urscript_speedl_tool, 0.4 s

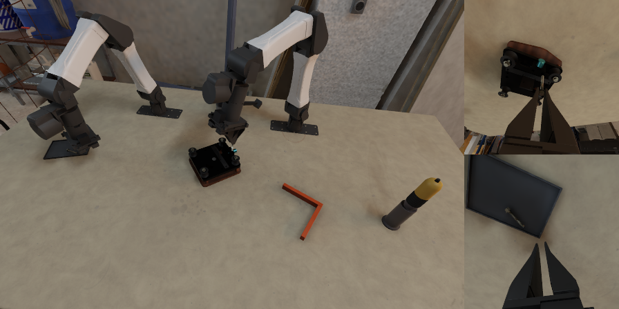R -521 574 580, -10 99 1, 71 6 70, 11. L 9 502 539, -23 95 -19, 62 -1 -78, 10. Camera 618, 1 73 69, 100 -1 0

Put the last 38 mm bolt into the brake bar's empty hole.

speedl(in_tool([0.068, -0.055, -0.017, 0.10, 0.30, -0.58]), a=5) # right
rq_move(213) # right
speedl(in_tool([0.000, 0.000, 0.000, 0.00, 0.00, 0.00]), a=5) # left
rq_move(253) # left
